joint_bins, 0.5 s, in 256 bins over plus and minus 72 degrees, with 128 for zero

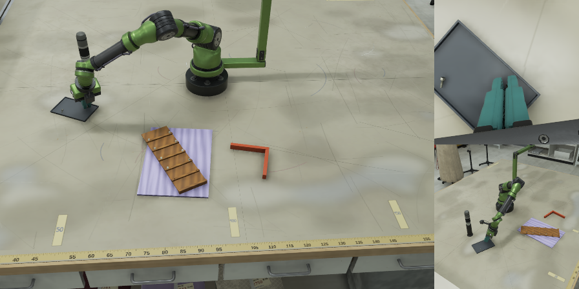R joints 30 54 -49 92 5 54 -118, 138 -457 23, -36 -18 -92, -46 89 0, 6. Camera 1506 -97 1079, -73 7 -68, 8 100 2

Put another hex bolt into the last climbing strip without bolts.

128 128 128 129 129 126 129 33
